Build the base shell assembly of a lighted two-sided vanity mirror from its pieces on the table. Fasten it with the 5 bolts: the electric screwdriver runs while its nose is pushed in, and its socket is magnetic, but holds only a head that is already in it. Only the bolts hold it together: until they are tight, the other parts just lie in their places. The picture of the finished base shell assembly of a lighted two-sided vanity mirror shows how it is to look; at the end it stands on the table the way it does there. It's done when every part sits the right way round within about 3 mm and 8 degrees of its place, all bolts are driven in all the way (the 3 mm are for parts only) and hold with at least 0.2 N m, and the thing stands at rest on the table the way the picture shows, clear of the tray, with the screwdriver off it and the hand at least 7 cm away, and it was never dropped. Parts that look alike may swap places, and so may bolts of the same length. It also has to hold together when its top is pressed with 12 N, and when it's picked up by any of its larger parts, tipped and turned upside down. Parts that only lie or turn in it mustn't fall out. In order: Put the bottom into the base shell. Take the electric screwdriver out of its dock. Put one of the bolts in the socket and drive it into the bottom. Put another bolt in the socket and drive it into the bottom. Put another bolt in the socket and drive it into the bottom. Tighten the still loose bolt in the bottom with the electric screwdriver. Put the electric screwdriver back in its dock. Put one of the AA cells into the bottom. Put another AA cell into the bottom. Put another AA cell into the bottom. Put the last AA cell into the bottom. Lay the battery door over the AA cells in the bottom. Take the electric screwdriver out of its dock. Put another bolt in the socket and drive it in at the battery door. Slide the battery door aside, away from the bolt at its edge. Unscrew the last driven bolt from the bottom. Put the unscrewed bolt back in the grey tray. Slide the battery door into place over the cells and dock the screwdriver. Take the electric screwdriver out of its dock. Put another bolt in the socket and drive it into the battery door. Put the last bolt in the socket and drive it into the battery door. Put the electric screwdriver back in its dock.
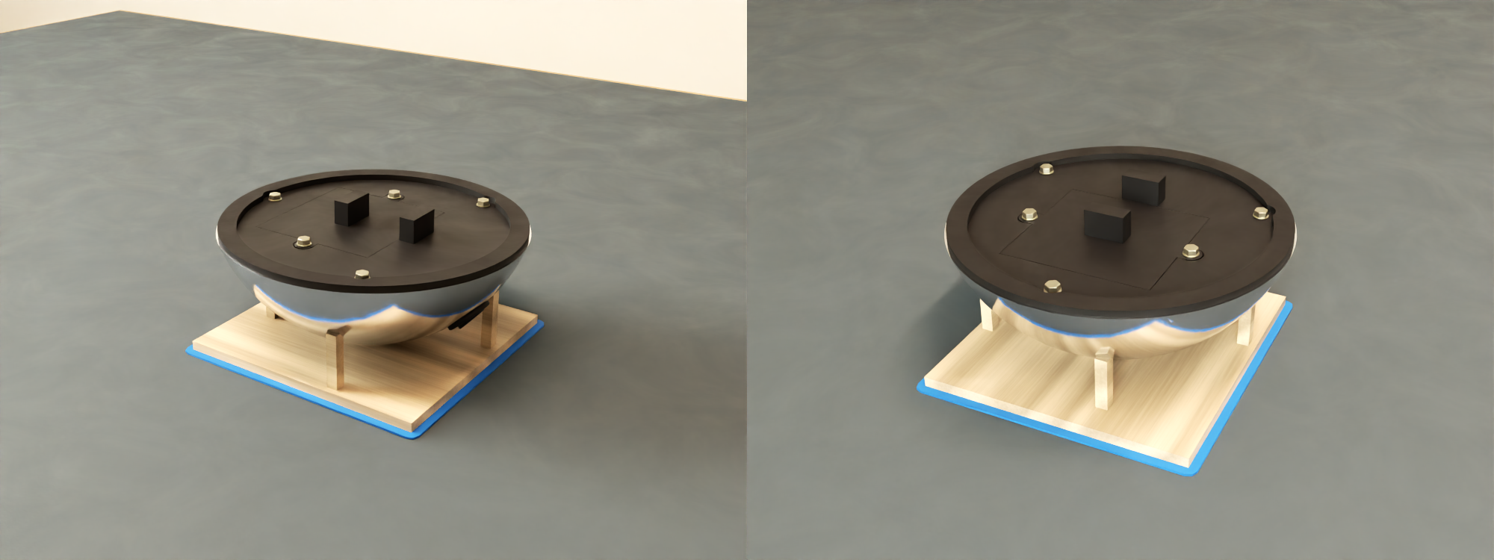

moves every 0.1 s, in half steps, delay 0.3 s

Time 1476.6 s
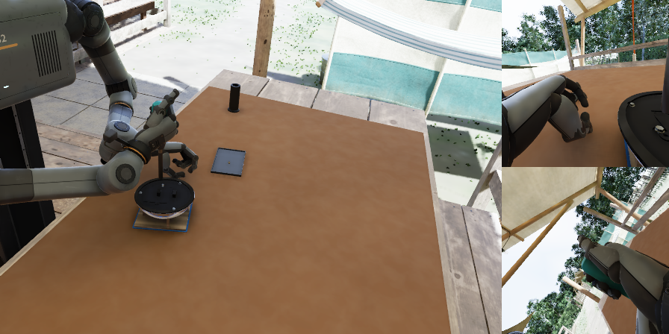C534 R454609474469465588595485527000t571593579i524536585m506526571r488523563e361618390 L468672484559576474425542449001t517467608i525441609m506456575r487460567e400649575

R503510503
R504510501
R503508501
R501504502
hold
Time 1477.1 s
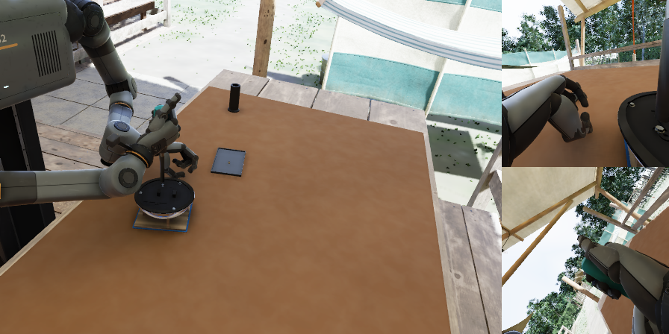C534 R455612474469465588595485527000t571593579i524536585m506526571r488523563e363619391 L468672484559576474425542449001t517467608i525441609m506456575r487460567e400649575

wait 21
R498498501499500498500
R496498501
R494500502499500496500
R494500500
R496500501499500496500
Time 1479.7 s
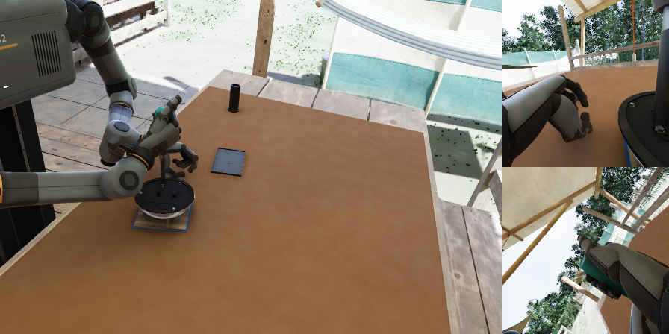C534 R455613474469465588595485527000t571593579i524536585m506526571r488523563e363619392 L468672484559576474425542449001t517467608i525441609m506456575r487460567e400649575

R496502501
R499502503
hold
hold
hold
